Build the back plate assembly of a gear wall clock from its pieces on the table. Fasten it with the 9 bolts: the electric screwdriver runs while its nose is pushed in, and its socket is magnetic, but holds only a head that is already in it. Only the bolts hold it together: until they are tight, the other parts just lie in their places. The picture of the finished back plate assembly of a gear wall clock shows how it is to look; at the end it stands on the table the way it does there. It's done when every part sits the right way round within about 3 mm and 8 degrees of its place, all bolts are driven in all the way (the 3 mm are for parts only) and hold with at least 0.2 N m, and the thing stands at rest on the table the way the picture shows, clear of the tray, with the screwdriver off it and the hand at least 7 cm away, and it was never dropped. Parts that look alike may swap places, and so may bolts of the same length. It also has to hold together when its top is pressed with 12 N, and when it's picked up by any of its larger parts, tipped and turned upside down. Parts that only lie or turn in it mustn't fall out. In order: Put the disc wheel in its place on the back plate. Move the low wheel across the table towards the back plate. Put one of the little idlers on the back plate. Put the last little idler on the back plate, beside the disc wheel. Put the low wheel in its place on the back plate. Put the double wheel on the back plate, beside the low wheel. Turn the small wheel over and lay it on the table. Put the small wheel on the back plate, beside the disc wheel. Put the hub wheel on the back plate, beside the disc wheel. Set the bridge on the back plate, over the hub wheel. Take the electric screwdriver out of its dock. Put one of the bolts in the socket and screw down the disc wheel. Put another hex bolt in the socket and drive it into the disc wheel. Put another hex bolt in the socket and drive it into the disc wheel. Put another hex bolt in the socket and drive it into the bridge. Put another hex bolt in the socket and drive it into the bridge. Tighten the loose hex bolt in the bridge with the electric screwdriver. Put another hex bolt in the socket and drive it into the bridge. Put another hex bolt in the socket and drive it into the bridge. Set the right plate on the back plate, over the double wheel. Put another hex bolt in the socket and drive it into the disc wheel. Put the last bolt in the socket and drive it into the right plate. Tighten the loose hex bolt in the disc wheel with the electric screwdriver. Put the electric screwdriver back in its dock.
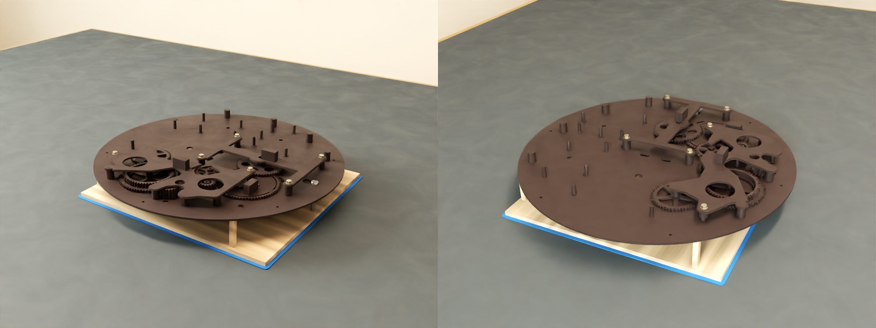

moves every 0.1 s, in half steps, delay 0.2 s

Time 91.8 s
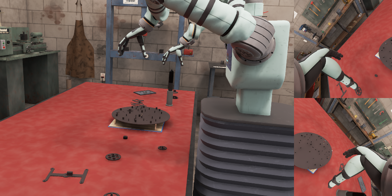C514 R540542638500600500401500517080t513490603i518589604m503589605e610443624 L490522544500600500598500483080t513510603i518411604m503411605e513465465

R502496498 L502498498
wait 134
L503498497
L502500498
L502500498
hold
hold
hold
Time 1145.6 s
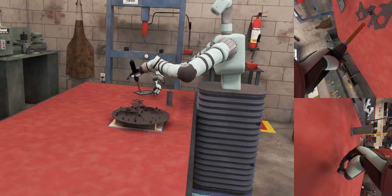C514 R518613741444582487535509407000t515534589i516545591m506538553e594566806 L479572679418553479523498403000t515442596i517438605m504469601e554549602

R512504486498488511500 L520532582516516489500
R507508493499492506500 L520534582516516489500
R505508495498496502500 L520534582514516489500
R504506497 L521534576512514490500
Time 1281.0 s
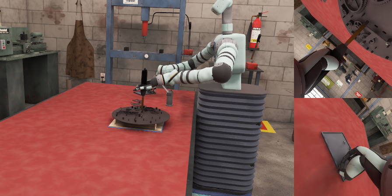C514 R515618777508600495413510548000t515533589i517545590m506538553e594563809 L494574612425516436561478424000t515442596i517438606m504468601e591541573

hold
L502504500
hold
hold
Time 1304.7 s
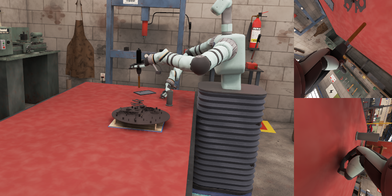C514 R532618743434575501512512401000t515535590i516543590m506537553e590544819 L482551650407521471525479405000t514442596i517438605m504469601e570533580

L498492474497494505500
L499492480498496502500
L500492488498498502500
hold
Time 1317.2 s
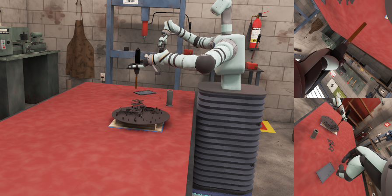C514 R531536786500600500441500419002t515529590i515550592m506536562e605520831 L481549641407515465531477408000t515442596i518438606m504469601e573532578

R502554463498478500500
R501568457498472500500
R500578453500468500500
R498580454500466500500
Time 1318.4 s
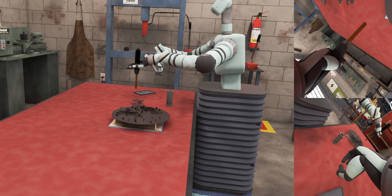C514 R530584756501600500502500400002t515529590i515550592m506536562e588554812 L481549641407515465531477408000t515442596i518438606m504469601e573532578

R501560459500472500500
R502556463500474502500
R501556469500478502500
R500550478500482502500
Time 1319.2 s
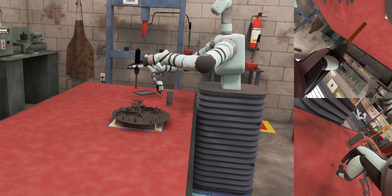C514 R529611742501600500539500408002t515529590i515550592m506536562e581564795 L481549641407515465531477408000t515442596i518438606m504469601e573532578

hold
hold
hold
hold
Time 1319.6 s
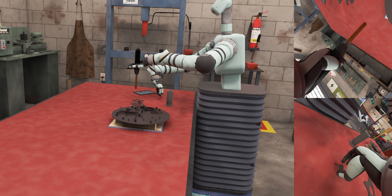C514 R529614742501600500541500409002t515529590i515550592m506536562e581565794 L481549641407515465531477408000t515442596i518438606m504469601e573532578

R502498502
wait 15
R505500503498502502500
R507506505498504502500
R509512505500506502500
R511516504500506502500
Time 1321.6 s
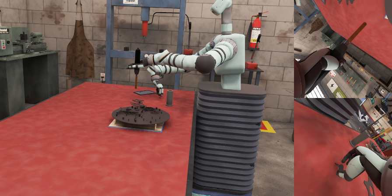C514 R530615742500600500540500408002t515529590i515550592m506536562e583566794 L481549641407515465531477408000t515442596i518438606m504469601e573532578

R507512503e509514492
R502508502
R502504500
R504502501
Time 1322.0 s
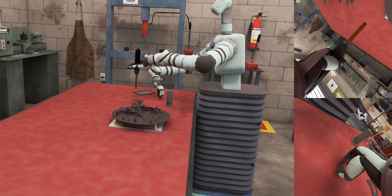C514 R531618742499600500537500407002t515529590i515550592m506536562e585569794 L481549641407515465531477408000t515442596i518438606m504469601e573532578

hold
hold
Rt500502500i500499500
R502500502t500501499i500498499
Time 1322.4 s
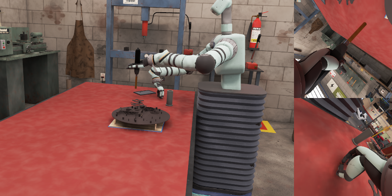C514 R531619742499600500537500407001t515529590i515549591m506536562e585569794 L481549641407515465531477408000t515442596i518438606m504469601e573532578

Rt500504498i501496498m500500498
Rt500505498i501494498m500500497
hold
Rt500503499m500500497
Rt500501500i500499501
Rt500501500i500499500m500500497
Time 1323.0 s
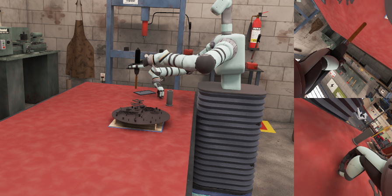C514 R531619742499600500537500407000t515533589i516545590m506536559e585569794 L481549641407515465531477408000t515442596i518438606m504469601e573532578

Rt500502499i500498499
R502500502t501504499i501497499m500500498
Ri501496498m500500498
hold
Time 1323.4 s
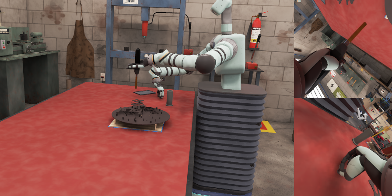C514 R531619742499600500537500407000t515533589i516545590m506537556e585569794 L481549641407515465531477408000t515442596i518438606m504469601e573532578

Rm500501498
hold
hold
hold
hold
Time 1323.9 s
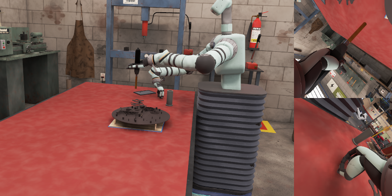C514 R531619742499600500537500407000t515534589i516545590m506538553e585569794 L481549641407515465531477408000t515442596i518438606m504469601e573532578

hold
hold
Li499509498
Ri500495498
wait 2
Rt500504498
hold
R502496500 L505494515502500498500
R502490500 L507494531504500497500
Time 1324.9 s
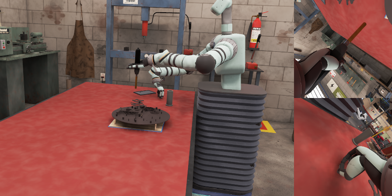C514 R531619742499600500537500407000t515533589i516544591m506537553e585569794 L481549641407515465531477408000t514442596i517438605m504469601e573532578

R502484502499500508500 L508498545505502495500
R502478502497498519500 L507508556511506490500
R500480498494494525500 L509518565514508486500
R493486495493494530500 L508524574515510483500
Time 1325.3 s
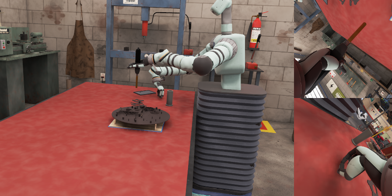C514 R531617742495600499538502407000t515533589i516544591m506537553e587569796 L481550648408519467529480407000t514442596i517438605m504469601e568536582

R488492492493494532500 L507530580515510483500
R484494490491494532500 L508534582515510483500
R484496490491494532500 L510536582517510483500
R488498492491494532500 L511536581517510483500
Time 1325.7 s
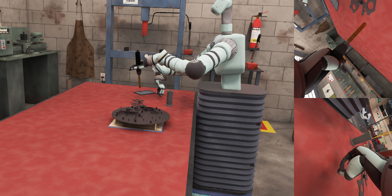C514 R528614740473596494541506409000t515533589i516544591m506537553e592573796 L482557665409533476521487403000t514442596i517438605m504469601e561544591

R490500491489494532500 L511534579517510483500
R490502491489496530500 L509536580517510481500
R490502491490496528500 L511538581517510483500
R490502491492496524500 L516542583517510483500
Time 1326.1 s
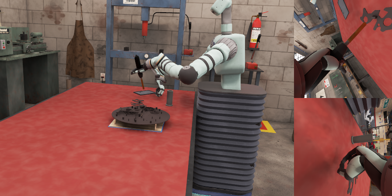C514 R524614738451586485544509410000t515533589i516544591m506537553e599578794 L484567683413547487513498401000t514442596i517438605m504469601e555552602

R493504495495496517500 L515546581517510483500
R496504499496498511500 L515548579515510483500
R500504498497500507500 L514546573516508485500
R502504500 L511544565514508486500
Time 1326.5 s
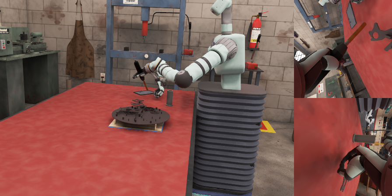C514 R521616737439577479545511411000t515533589i516544591m506537553e603581792 L486578702419558500507509401000t514442596i517438605m504469601e553560615

R504504499 L513540553512508488500
R502504500i501495497 L517538544511506490500
R502504500 L522534533507504493500
R502502500 L522526525
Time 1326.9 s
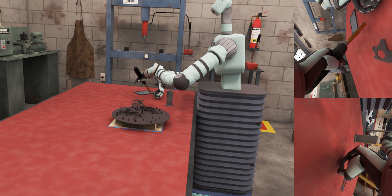C514 R521617737438575478544511411000t515533589i516544591m506537553e603582791 L489589716425566510503518402000t514442596i517438605m504469601e553565624

L521520517
L518514511
Rt500504499 L511506506
hold
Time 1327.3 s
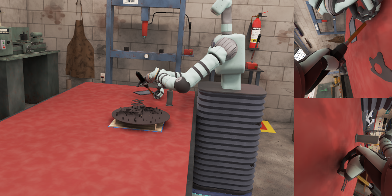C514 R521618737437575478544511411000t515533589i516544591m506537553e603582791 L493595721427567512502519402000t514442596i517438605m504469601e556569628

hold
hold
hold
hold
Li500508499
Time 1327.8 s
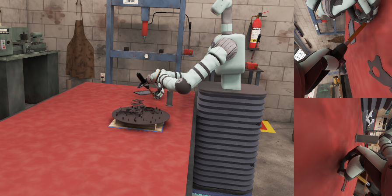C514 R521618737438575478544511411000t515533590i516544591m506537553e603582791 L494596722427567512502520402000t514442596i517438605m504469601e556570628

hold
hold
Li500509499
hold
L502496500
hold
hold
hold
hold
Ri501495496
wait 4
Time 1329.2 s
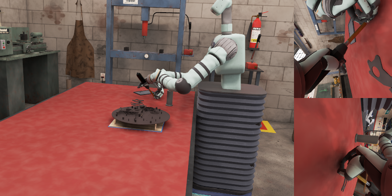C514 R521618737438575478544511411000t515533590i516544591m506537553e603582791 L494596722427567512502520402000t515442596i517438606m504469601e556570628

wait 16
L502500498
L502504498
L502506498
R502500500t500503499 L504504501
hold
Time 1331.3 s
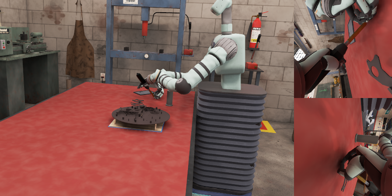C514 R521618737438575478544511411000t515533590i516544591m506537553e603582791 L493597722427567512502520402000t515442596i517438606m504469601e557570628

hold
hold
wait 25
Rt501508496i502491493
Rt502511495i503489491
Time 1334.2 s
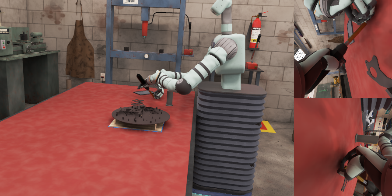C514 R521618737438575478544511411000t515533590i516544591m506537553e603582791 L494598722427567512502520402000t515442596i517438606m504469601e557570628

hold
Ri503488491
hold
hold
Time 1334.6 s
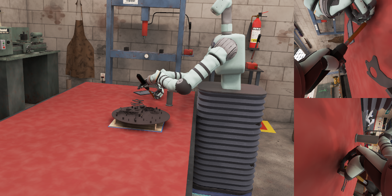C514 R521618737438575478544511411000t515534590i516544591m506537553e603582791 L494598722427567512502520402000t515442596i517438606m504469601e557570628

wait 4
L504498501
L505498503
L505498503500500500500
L505498503
L504500501
L504500501
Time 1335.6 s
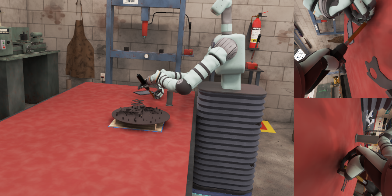C514 R521618737438575478544511411000t515534590i516544591m506537553e603582791 L494599723427567512502519402000t515442596i517438606m504469601e558571629

L504498501
Rt501511494 L506500501
L507502503
L507502503
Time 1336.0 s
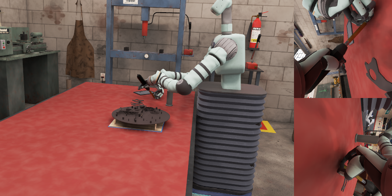C514 R521618737438575478544511411000t516534590i516544591m506537553e603582791 L495599723427567512502520402000t514442596i517438606m504469601e558571629

L506502501
R502500500i503487490 L508504501t504480484
L509504503
hold
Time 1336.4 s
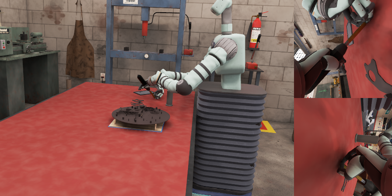C514 R521618737438575478544511411000t516534590i516544591m506537553e603582791 L495600723427567512502520402000t514442596i517438606m504469601e558572630

Rt500511495 L507502503
L507500505
L507500505
L507500503
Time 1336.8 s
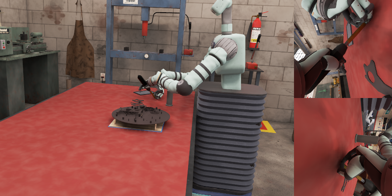C514 R521617737438575478544511411000t515534589i516544591m506537553e604582791 L496600724427567512502520402000t515442596i517438606m504469601e559572630

Rt501510495i503488490
Rt501510496i503488491
Rt501509496i503489491
Rt500508497i502490492
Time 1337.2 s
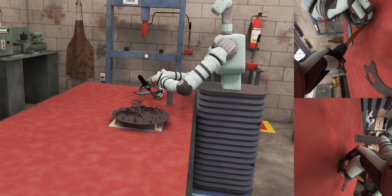C514 R521618737438575478544511411000t515534589i516544590m506537553e604582791 L496600724427567512502520402000t515442596i517438606m504469601e559572630

Rt500507498i502490493
Rt500505498i502491494m500500501
Rt499504499i501493495
Rt499503500i501495497m500500502
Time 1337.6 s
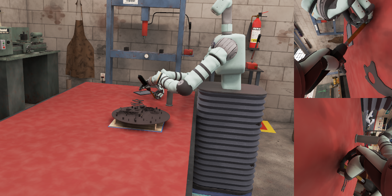C514 R521617737438575478544511411000t515534590i516544590m506537553e604582791 L496600724427567512502520402000t515442596i517438606m504469601e559572630

Rt499502500i500497498m500499503
R498502500 Lm500504498
Rt500501500i500499500m500500499 L502498502
Rt501500500i501500500 L500496500
